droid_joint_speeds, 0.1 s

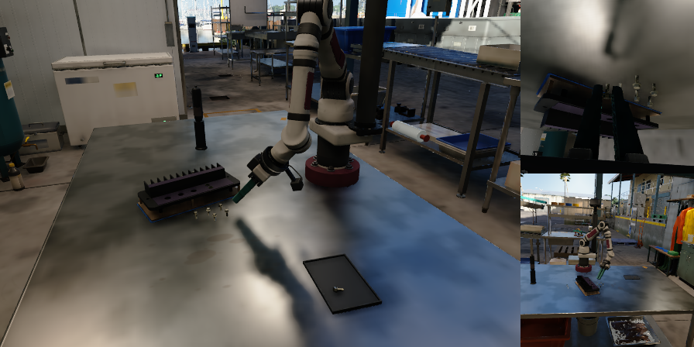R joints -47 43 123 -87 50 144, 334 124 42, 47 -46 -75, 67 74 -3, 11. Camera 518 965 480, -25 -88 -40, -96 29 -2

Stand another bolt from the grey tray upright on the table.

[0.03, 0.20, 0.01, -0.33, 0.17, 0.38, 0.89]
